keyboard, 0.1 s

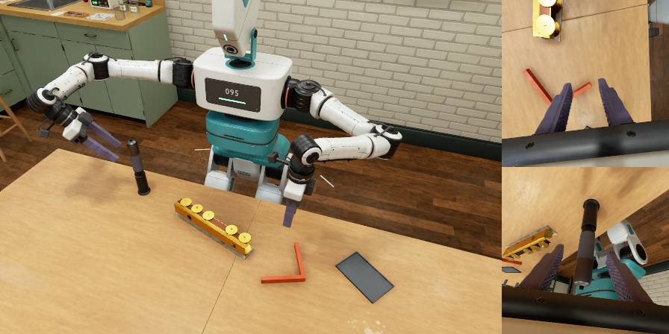R -451 689 908, 60 79 12, -21 1 98, 74. L 132 751 676, -6 100 4, 35 -1 94, 45. Base. Camera 895, 1 64 77, 100 -2 0

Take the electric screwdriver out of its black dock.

R> d7 f10 w2 L> d1 k1 l1
